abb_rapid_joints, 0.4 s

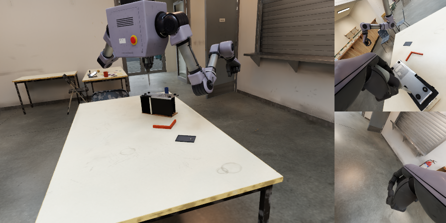R joints 8 17 123 15 -92 9, 482 -329 312, 0 0 -100, 100 0 0, 0, tips 15 41 108, 21 50 109, 5 44 69, -12 41 61, -27 38 56. L joints 14 53 119 100 -100 -57, 393 326 374, 2 -4 -100, 11 99 -3, 25, tips 15 -21 124, 22 -61 125, 5 -60 125, -12 -43 56, -28 -40 51. Torso joints 589. Base. Camera -874 -878 591, 73 60 -33, 61 -79 -7
T_ROB_R: MoveAbsJ [7.5,16.8,123.0,14.6,-92.2,9.2], vmax, fine, tool0;
T_ROB_R: g_MoveTo 0.0;
T_ROB_R: Set_thumb [15.3,41.3,107.7];
T_ROB_R: Set_index [21.2,50.3,108.6];
T_ROB_R: Set_middle [5.0,43.9,69.3];
T_ROB_R: Set_ring [-11.5,41.1,60.8];
T_ROB_R: Set_little [-27.3,38.4,55.6];
T_ROB_L: MoveAbsJ [13.6,53.2,119.4,99.6,-100.3,-57.3], vmax, fine, tool0;
T_ROB_L: g_MoveTo 24.6;
T_ROB_L: Set_thumb [15.2,-20.8,124.1];
T_ROB_L: Set_index [21.7,-61.2,124.9];
T_ROB_L: Set_middle [5.0,-59.6,124.7];
T_ROB_L: Set_ring [-11.8,-42.6,55.6];
T_ROB_L: Set_little [-27.7,-40.1,50.5];
Set_torso [589.3];
Set_base [0.0,0.0,0.0];

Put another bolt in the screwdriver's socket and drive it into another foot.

T_ROB_R: Set_thumb [15.9,41.4,107.8];
T_ROB_R: Set_index [21.3,49.3,107.7];
T_ROB_R: Set_middle [5.0,43.9,69.4];
T_ROB_R: Set_ring [-11.6,40.9,60.0];
T_ROB_R: Set_little [-27.3,38.4,55.7];
T_ROB_L: MoveAbsJ [12.1,53.3,118.4,98.8,-99.5,-59.4], vmax, fine, tool0;
T_ROB_L: g_MoveTo 9.8;
T_ROB_L: Set_thumb [19.5,-61.7,107.2];
T_ROB_L: Set_index [19.7,-41.3,116.1];
T_ROB_L: Set_middle [5.0,-40.6,113.7];
T_ROB_L: Set_ring [-11.6,-42.1,55.6];
T_ROB_L: Set_little [-27.4,-39.6,51.0];
